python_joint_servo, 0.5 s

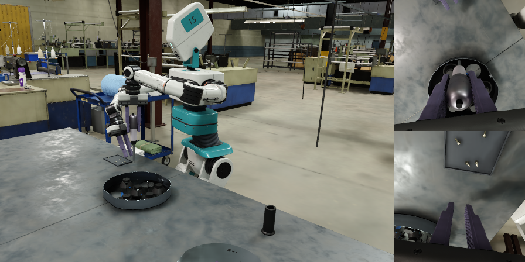R joints 72 34 -89 94 -80 61 -53, 429 -12 831, -15 51 -85, -96 -28 0, 22. L joints 97 39 -81 99 -82 102 -40, 462 172 1019, 1 0 -100, -98 20 -1, 36. Torso joints 354. Base. Camera 932 1531 1409, -49 -83 -27, -86 50 3
right.servo_j([1.259, 0.585, -1.551, 1.639, -1.397, 1.059, -0.926])
right.gripper.move(0.022)
left.servo_j([1.686, 0.682, -1.408, 1.721, -1.439, 1.786, -0.705])
left.gripper.move(0.036)
torso.move(0.354)
base.move(0.000, 0.000, 0.000)

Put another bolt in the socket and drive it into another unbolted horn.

right.servo_j([1.468, 0.549, -1.784, 1.750, -1.715, 1.329, -0.578])
right.gripper.move(0.010)
left.servo_j([1.699, 0.772, -1.447, 1.440, -1.500, 1.788, -1.084])
left.gripper.move(0.000)
torso.move(0.355)
